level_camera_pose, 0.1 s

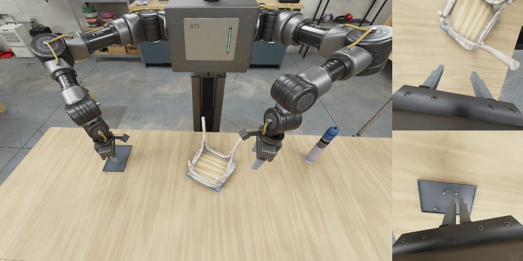R -376 670 450, 0 100 1, 30 1 -95, 9. L 206 552 366, -12 99 6, 20 -3 98, 64. Base. Camera 713, -1 74 67, 100 2 0
R406667363500600501530501405009 L551638342488599506520497598064 B500500500

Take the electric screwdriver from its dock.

L566634346491599505507495600064
